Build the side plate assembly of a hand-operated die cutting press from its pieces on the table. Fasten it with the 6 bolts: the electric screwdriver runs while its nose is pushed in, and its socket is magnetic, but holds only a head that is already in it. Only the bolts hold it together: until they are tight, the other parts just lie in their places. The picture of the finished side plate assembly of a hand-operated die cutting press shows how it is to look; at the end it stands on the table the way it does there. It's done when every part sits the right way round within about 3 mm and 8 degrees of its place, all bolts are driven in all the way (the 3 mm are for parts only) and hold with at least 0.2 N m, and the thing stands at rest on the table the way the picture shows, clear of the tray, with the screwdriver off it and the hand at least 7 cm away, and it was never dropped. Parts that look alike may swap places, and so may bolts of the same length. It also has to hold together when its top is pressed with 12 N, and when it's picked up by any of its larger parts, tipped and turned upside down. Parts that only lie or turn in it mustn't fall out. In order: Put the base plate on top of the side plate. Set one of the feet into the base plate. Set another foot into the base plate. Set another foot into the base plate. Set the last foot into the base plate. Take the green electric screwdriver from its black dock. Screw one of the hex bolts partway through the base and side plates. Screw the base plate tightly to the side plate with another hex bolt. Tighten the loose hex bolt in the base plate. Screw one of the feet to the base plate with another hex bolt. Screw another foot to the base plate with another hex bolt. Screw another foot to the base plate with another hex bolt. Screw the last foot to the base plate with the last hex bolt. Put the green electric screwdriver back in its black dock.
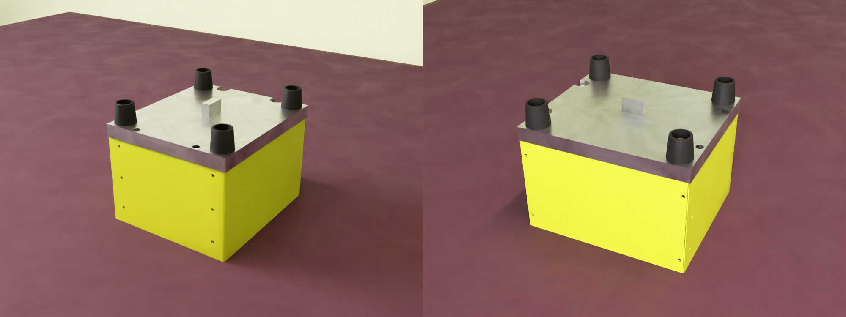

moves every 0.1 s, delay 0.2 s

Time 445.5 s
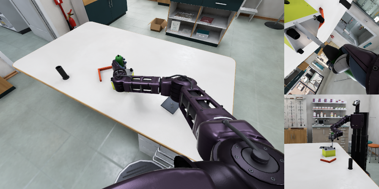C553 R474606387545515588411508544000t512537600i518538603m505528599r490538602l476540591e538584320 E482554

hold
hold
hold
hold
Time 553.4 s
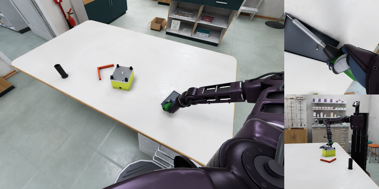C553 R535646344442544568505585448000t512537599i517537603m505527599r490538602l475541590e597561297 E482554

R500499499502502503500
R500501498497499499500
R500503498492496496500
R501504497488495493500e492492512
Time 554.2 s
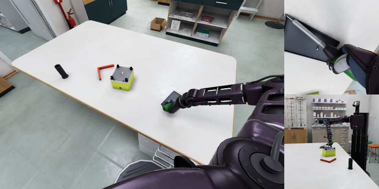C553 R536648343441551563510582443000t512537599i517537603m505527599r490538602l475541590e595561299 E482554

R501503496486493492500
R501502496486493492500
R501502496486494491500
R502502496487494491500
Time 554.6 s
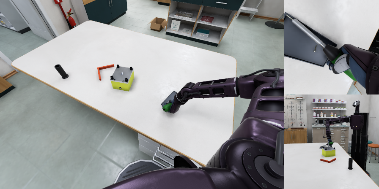C553 R536650341443568546526568432000t512537599i517537603m505527599r490538602l475541590e591560304 E482554

R502501496487493492500
R502501496486493492500e482499515
R502500496487494492500
R502500496488494492500
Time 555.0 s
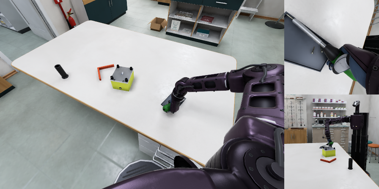C553 R537651339449581529540552424000t512537599i517537603m505527599r490538602l475541590e584560310 E482554

R502500497490496494500
R501500498493497496500
hold
hold
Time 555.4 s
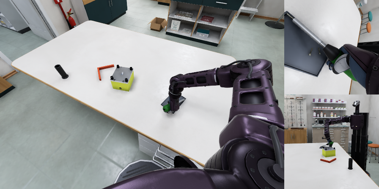C553 R537652337456589513550536421000t512537599i517537603m505527599r490538602l475541590e579561314 E482554

hold
hold
hold
hold
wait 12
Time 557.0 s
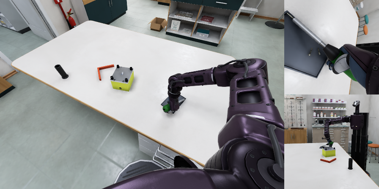C553 R537652337457590511552534421000t512537599i517537603m505527599r490538602l476541590e578561314 E482554

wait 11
Rl501497499
hold
R500498500
R500497500
R500496500
R500496500
R500496500
R499495500
R498495500l500498500
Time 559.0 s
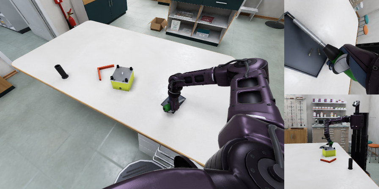C553 R537651337457590511551534421000t512537599i517537603m505527599r490538602l476541590e578561314 E482554

R496496499i497472479
R494496497
R491496497l500497499
R488494497
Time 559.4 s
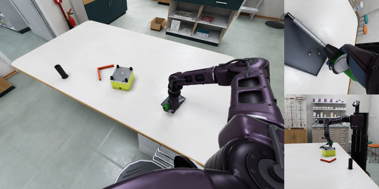C553 R536650337456589510551534421000t512537599i517537603m505527599r490538602l475541591e578560314 E482554

R486493498
R487493498i497471478
R489495498
hold
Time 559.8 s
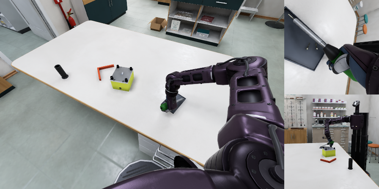C553 R532648336456589511551534421000t512537599i517538604m505527599r490538602l476540590e576560315 E482554

hold
R500498499
hold
hold
hold
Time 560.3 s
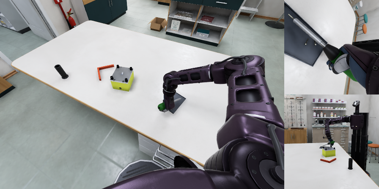C553 R530648336456589510551534421000t512537599i517538603m505527599r490538602l476540590e576559316 E482554

hold
hold
hold
hold
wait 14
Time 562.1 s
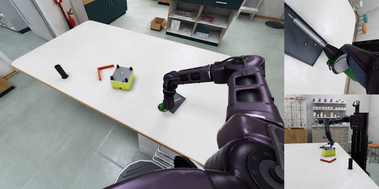C553 R530648336456589510551534421000t512537599i517537603m505527599r490538602l476540590e576559316 E482554

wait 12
R499496499
R499493500
R498487501501500502500
R497480501502501503500
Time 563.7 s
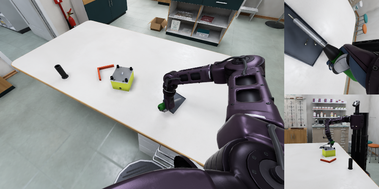C553 R530647336456589510551534421000t512537599i517537603m505527599r490538602l476540590e576559316 E482554

R497473502503502504500
R496466503503502505500
R494461504503502507500
R492456505504502509500
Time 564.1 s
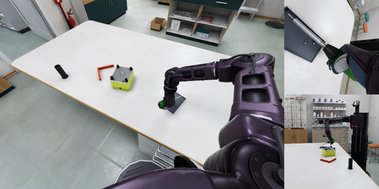C553 R529639338452587514548539421000t512537599i517537603m505527599r490538602l476540590e581555313 E482554

R492454507504503509500
R493453508505504510500e514484488
R492453510505504511500
R491454510506504512500
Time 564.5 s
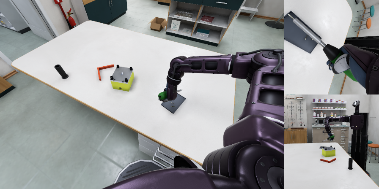C553 R526621341443580521540549422000t512537599i517537603m505527599r490538602l476540590e587549308 E482554

R490455510506505513500
R489454511507506514500
R488457512507507516500
R487461514508508517500
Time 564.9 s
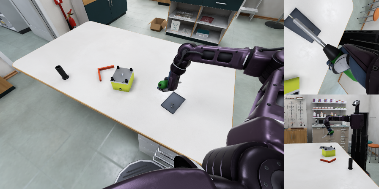C553 R522604345432566531525561424000t512537599i517537603m505527599r490538602l476540590e592547304 E482554

R486466515508509519500
R484471516508510520500
R483476516508511520500
R483481517509512520500
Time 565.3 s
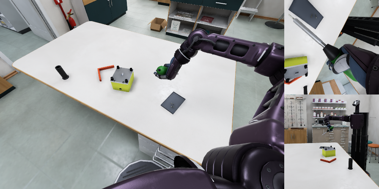C553 R517589352423544545500572430000t512537599i517537603m505527599r490538602l476540590e595547300 E482554

R483486517508513521500
R481491517507513521500
R480494518507514520500
R479497518507515520500
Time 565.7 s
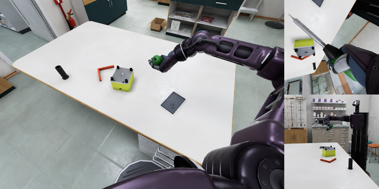C553 R510581360423516562468574441000t512537599i517537603m505527599r490538602l476540590e596549299 E482554

R479499518506516520500
R479500519504517519500
R479501519503518518500
R479502519502519518500
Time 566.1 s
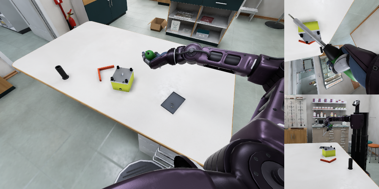C553 R502579369437490577437565457000t512537599i517537603m505527599r490538602l476540590e592555303 E482554

R479502519501519517500e479524517
R478503519500519517500e474524519
R478505519499520516500
R477503518498521515500l499498500
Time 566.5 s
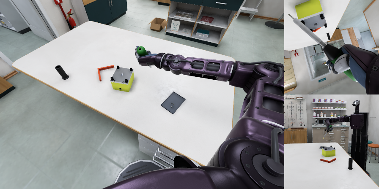C553 R495577378463475590415547478000t512537599i517537603m505527599r490538602l476540590e584562310 E482554

R476505518496522514500
R476506517495521514500l499497499
R476507518494521513500
R477506519493522512500
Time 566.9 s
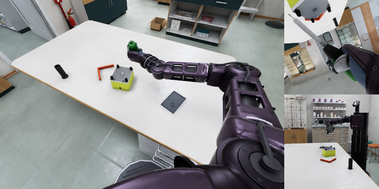C553 R488578386496474596404527503000t512537599i517537603m505527599r490538602l475541591e568569318 E482554

R477504519491522511500
R477504519490521510500
R478502518489520509500
R480501517489519508500
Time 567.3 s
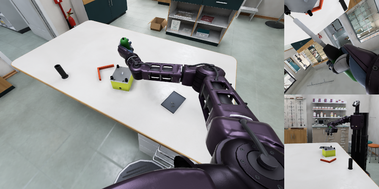C553 R481581395529486595406513530000t512537599i517537603m505527599r490538602l476541590e548573322 E482554

R482499514490516507500
R485498511491513505500
R489497508493509504500
R492497505495506503500
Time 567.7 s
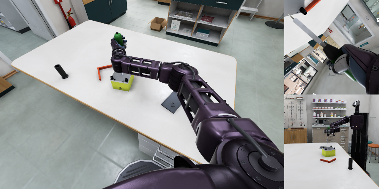C553 R475583402552503585415509551000t512537599i517537603m505527599r490538602l476541590e530572324 E482554

R494498502497503501500
hold
hold
hold
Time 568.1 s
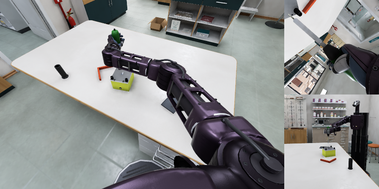C553 R472583404558509581419510557000t512537599i517537603m505527599r490538602l476541590e523571323 E482554

R499498498499500501500
hold
hold
hold
hold
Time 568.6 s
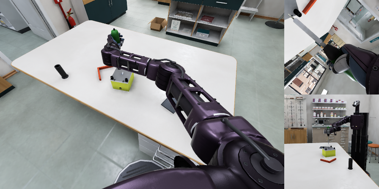C553 R472583404558510581419510557000t512537599i517537603m505527599r490538602l476541590e523571323 E482554

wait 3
B500502498
B501507495
B503514490
B504521484
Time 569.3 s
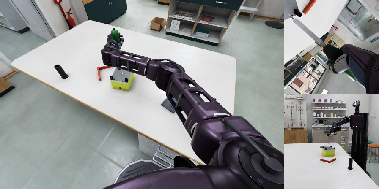C553 R472583404558510581419509557000t512537599i517537603m505527599r490538602l476541590e522571323 E482554

B505527479
B506532475
B508538470
B509544466
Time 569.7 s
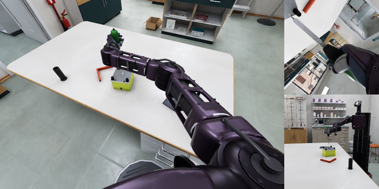C553 R472583404558510581419510557000t512537599i517537603m505527599r490538602l476541590e523571323 E482554

B510549462
B511553458
B513558455
B514561452
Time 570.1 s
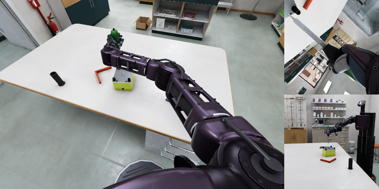C553 R472583404558510581419510557000t512537599i517537603m505527599r490538602l476541590e523571323 E482554

B514564450
R500499499 B515566448
B515568447
B516570445
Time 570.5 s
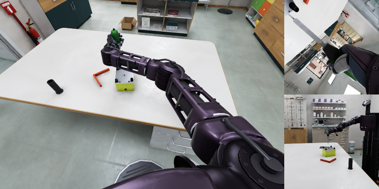C553 R472583405558510581419510557000t512537599i517537603m505527599r490538602l476541590e523571323 E482554

B516571444
B516571445
B516570446
B516569445
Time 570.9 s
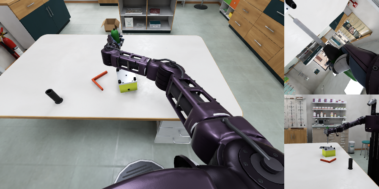C553 R472583405558510581419510557000t512537599i517537603m505527599r490538602l476541590e524571324 E482554

B515567447
B514566449
B513562452
B513558454
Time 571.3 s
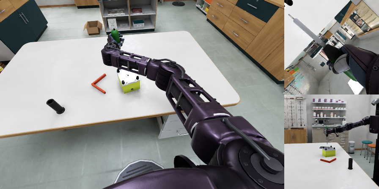C553 R472583405558510581419510557000t512538599i517537603m505527599r490538602l476541590e523571323 E482554

B512555457
B511550461
B510545465
B508540469
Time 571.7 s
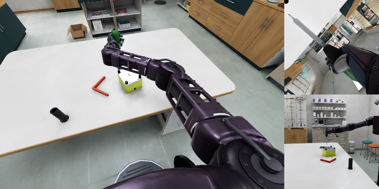C553 R472583405558510581419510557000t512538599i517537603m505527599r490538602l476541590e524571323 E482554

B507535473
B506529477
B504523482
B503517487
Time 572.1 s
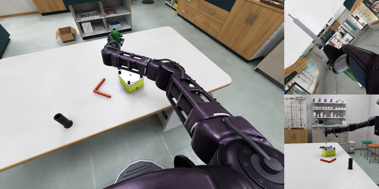C553 R473583404558510581419510557000t512538599i517537603m505527599r490538602l476541590e524571324 E482554

B502510492
hold
hold
hold
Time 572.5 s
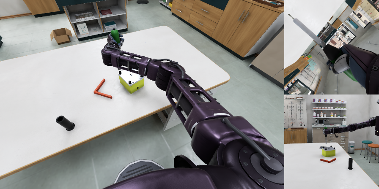C553 R473583404558510581419510557000t512538599i517537603m505527599r490538602l476541590e524571323 E482554

hold
hold
hold
hold
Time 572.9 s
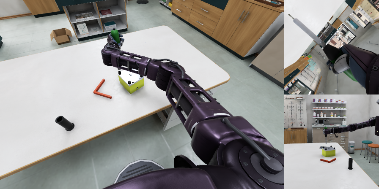C553 R472583404558510581419510557000t512538599i517537603m505527599r490538602l476541590e523571323 E482554

hold
hold
hold
hold
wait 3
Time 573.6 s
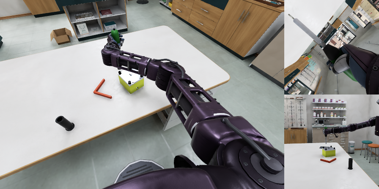C553 R472583404558510581419510557000t512538599i517536603m505527599r490538602l476541590e523571323 E482554

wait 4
Ri497473479
hold
R497500497
R494502495
R491504493500499500500
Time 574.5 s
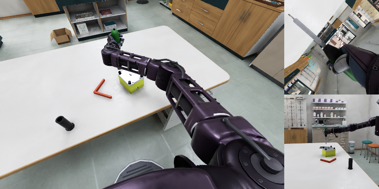C553 R472583404558510581419510557000t512538599i517536603m505527599r490538602l476541590e523571323 E482554

R489505492
R489505492
R491504493
R494502495
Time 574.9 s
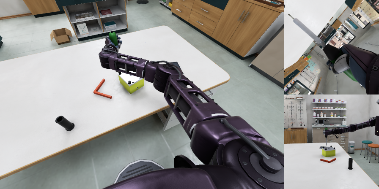C553 R468585402557510581418510557000t512538599i517536603m505527599r490538602l476541590e521573322 E482554

hold
hold
hold
hold
hold
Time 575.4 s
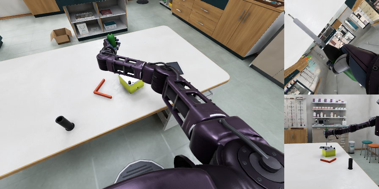C553 R467586401557510581418510557000t512538599i517536603m505527599r490538602l476541590e519573322 E482554

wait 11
R500500500
R502501502
R503503503
R503505502
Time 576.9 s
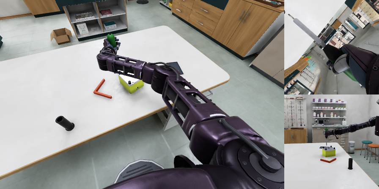C553 R467587402557510581418510557000t512538599i517536603m505527599r490538602l476541590e519573322 E482554

R502508501500500500500
R501509499
R500509499
R500507499
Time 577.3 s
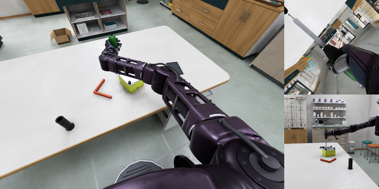C553 R469590403558510581418510557000t512538599i517536603m505527599r490538602l476541590e519575321 E482554

R500505499
R499502499
hold
R499499498
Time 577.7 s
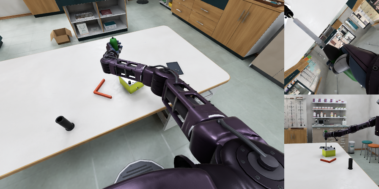C553 R469593403558510581418510557000t512538599i517536603m505527599r490538602l476541590e519576321 E482554

hold
hold
hold
hold
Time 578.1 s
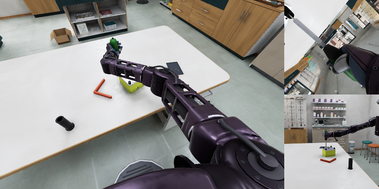C553 R469593403557510581418510557000t512538599i517536603m505527599r490538602l476541590e519576321 E482554

hold
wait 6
R499500498
hold
R499500498
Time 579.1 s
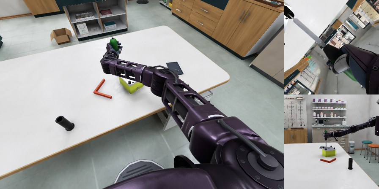C553 R469593403557510581418510557000t512538599i517536603m505527599r490538602l476541590e519576321 E482554

R499500498
hold
R499500498
R499501499
